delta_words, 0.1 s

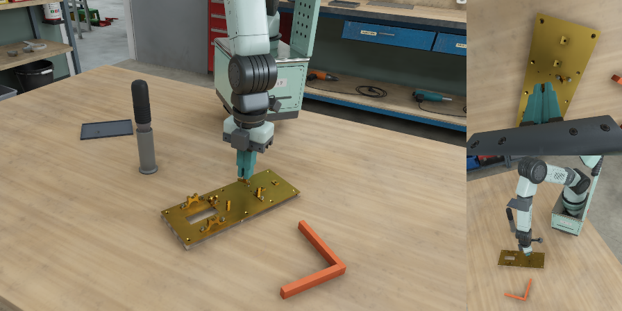R 45 433 629, 1 100 0, 87 0 -49, 5. Camera 506, 2 53 85, 100 -4 0

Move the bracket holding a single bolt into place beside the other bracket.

R right 6 down 1 away 5 cw 13 close 5
